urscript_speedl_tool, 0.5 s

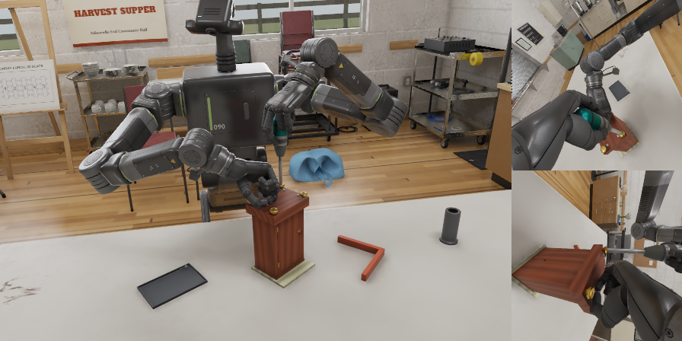R 11 459 842, 48 71 -52, 74 0 67, 0, tips 17 39 106, 19 56 107, 6 43 72, -10 41 64, -21 39 58. L 43 322 939, -4 100 -2, 82 4 58, 22, tips 19 -30 124, 24 -66 125, 6 -68 125, -10 -43 56, -22 -42 51. Base. Camera 654, -2 40 92, 100 5 0

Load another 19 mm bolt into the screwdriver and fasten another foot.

speedl(in_tool([0.000, 0.000, 0.000, 0.00, 0.00, 0.00]), a=5) # right
rq_move(255) # right
set_thumb([0.000, 0.000, 0.000]) # right
set_index([0.000, 0.000, 0.000]) # right
set_middle([0.000, 0.000, 0.003]) # right
set_ring([0.000, 0.000, 0.000]) # right
set_little([0.000, 0.000, 0.000]) # right
speedl(in_tool([0.005, -0.003, -0.001, 0.00, 0.00, 0.00]), a=5) # left
rq_move(236) # left
set_thumb([0.004, 0.024, 0.012]) # left
set_index([0.001, -0.013, 0.004]) # left
set_middle([-0.001, -0.010, 0.004]) # left
set_ring([0.000, 0.000, 0.000]) # left
set_little([0.000, 0.000, 0.000]) # left
set_base([0.000, 0.000, 0.000])
